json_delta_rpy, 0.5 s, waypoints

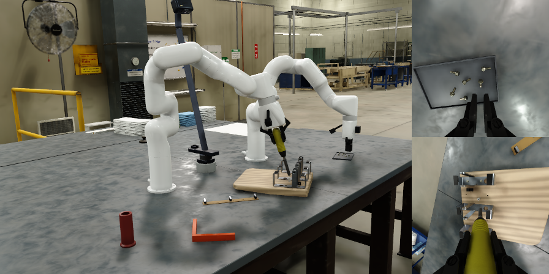R 418 34 214, 25 12 -96, -87 -42 -28, 33. L 414 702 51, 0 0 -100, -19 98 0, 11. Camera 1361 -1286 538, -71 68 -19, 69 72 -4

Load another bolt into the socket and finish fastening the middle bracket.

{"right": {"position": {"x": 0.2, "y": 0.2, "z": -3.0}, "rotation": {"roll": 0.0, "pitch": -0.1, "yaw": 0.0}, "grip": 0.00}, "left": {"position": {"x": -7.7, "y": -1.1, "z": -20.0}, "rotation": {"roll": 0.0, "pitch": 0.0, "yaw": -0.8}}}
